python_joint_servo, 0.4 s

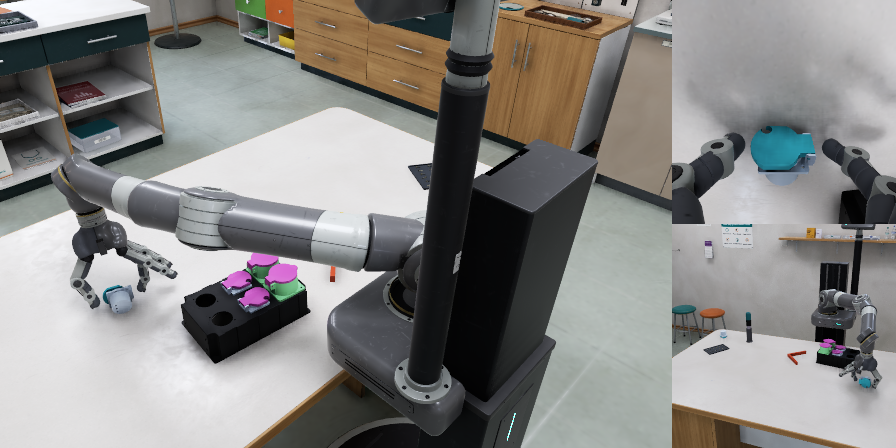R joints -47 79 -65 48 30 114 75, 668 328 35, -23 3 -97, -31 -95 5, 82, tips 0 -54 176, 30 124 157, 0 52 178, -30 124 157. Torso joints 676. Base. Camera -377 686 915, 57 -59 -57, -71 -70 1
arm.servo_j([-0.822, 1.378, -1.130, 0.832, 0.515, 1.984, 1.306])
arm.gripper.move(0.082)
arm.move_thumb(0.000, -0.054, 0.176)
arm.move_index(0.030, 0.124, 0.157)
arm.move_middle(0.000, 0.052, 0.178)
arm.move_ring(-0.030, 0.124, 0.157)
torso.move(0.676)
base.move(0.000, 0.000, 0.000)

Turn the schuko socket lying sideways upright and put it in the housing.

arm.servo_j([-0.823, 1.379, -1.130, 0.832, 0.516, 1.982, 1.308])
arm.gripper.move(0.061)
arm.move_thumb(0.000, -0.042, 0.176)
arm.move_middle(0.000, 0.040, 0.178)
